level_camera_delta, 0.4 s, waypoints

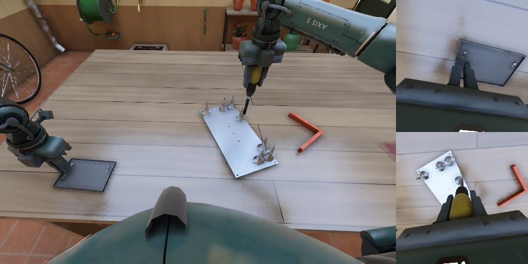R 173 306 479, 0 100 2, 99 -1 13, 35. L -393 447 256, 0 100 -1, 100 0 -9, 8. Base. Camera 475, 0 75 66, 100 0 0

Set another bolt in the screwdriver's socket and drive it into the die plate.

R500507500500500500466 L500500500500500500501 B500500500
